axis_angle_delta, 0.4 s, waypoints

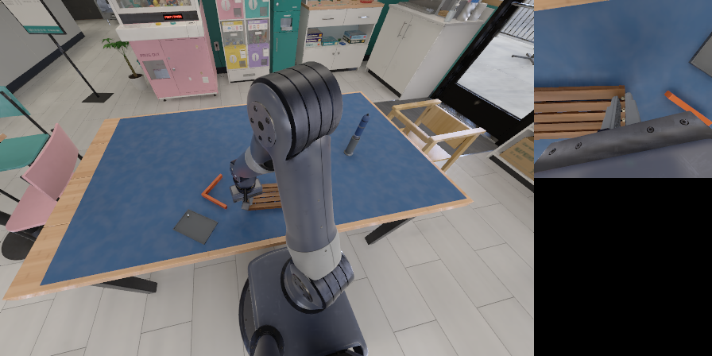R 376 143 45, 2 3 -100, -16 99 2, 11. Base. Camera 13 139 687, 59 -12 -80, -20 -98 0

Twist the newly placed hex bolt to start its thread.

position: -0.1 0.0 -0.4; rotation: 0.62 -0.72 -0.30 4.2
base: 0.0 0.0 0.0
